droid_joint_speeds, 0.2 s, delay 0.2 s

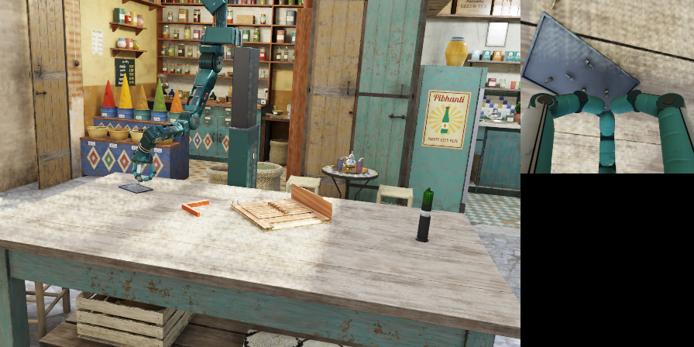R joints -74 26 62 -38 -88 -84, 264 414 42, -2 7 -100, -94 33 4, 9, tips 0 -13 137, 11 7 136, -10 6 136. Torso joints 739. Base. Camera -733 2298 605, 21 -95 -23, -97 -23 5

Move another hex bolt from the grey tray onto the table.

[0.00, 0.12, -0.46, -0.02, 0.23, 0.24, 0.94, 0.000, 0.000, 0.000, 0.000, 0.000, 0.000, 0.000, 0.000, 0.000, 0.000, 0.000, 0.000, 0.00]
